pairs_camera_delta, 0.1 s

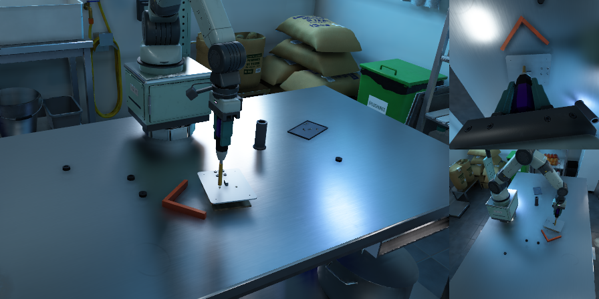R -6 -31 1251, -5 89 46, -42 -44 79, 32. Camera 749, 6 -88 -46

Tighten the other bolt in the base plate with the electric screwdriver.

position x=+0 y=+3 z=+2 grip=-32
